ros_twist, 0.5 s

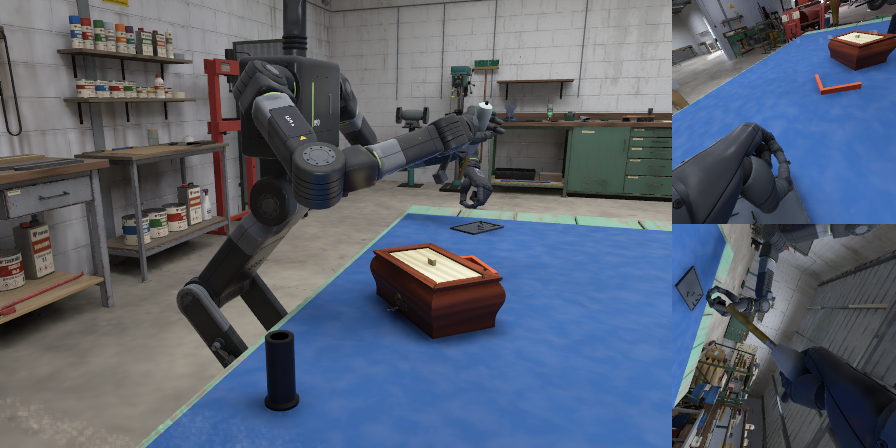R 519 17 320, 78 61 -13, -56 78 28, 0, tips 18 67 115, 21 79 126, 5 42 122, -12 59 120, -27 79 109. L 429 301 75, -22 -30 -93, -77 63 -2, 0, tips 18 -41 106, 19 -53 107, 6 -45 63, -11 -43 56, -22 -41 51. Base. Camera 591 -1250 401, -35 91 -24, 93 36 -1

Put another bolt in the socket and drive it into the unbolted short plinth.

right_twist: {linear: {x: 0.000, y: 0.000, z: 0.000}, angular: {x: 0.00, y: 0.00, z: 0.00}}
right_gripper: {position: 0.000}
right_thumb: {thumb_x: 0.000, thumb_y: 0.000, thumb_z: 0.000}
right_index: {index_x: 0.000, index_y: 0.000, index_z: 0.000}
right_middle: {middle_x: 0.000, middle_y: 0.000, middle_z: 0.000}
right_ring: {ring_x: 0.000, ring_y: 0.000, ring_z: 0.000}
right_little: {little_x: 0.000, little_y: 0.000, little_z: 0.000}
left_twist: {linear: {x: -0.003, y: -0.040, z: 0.023}, angular: {x: -0.18, y: 0.14, z: 0.63}}
left_gripper: {position: 0.000}
left_thumb: {thumb_x: 0.000, thumb_y: 0.000, thumb_z: 0.000}
left_index: {index_x: 0.000, index_y: 0.000, index_z: 0.000}
left_middle: {middle_x: 0.000, middle_y: 0.000, middle_z: 0.000}
left_ring: {ring_x: 0.000, ring_y: 0.000, ring_z: 0.000}
left_little: {little_x: 0.000, little_y: 0.000, little_z: 0.000}
cmd_vel: {linear: {x: 0.000, y: 0.000}, angular: {z: 0.000}}
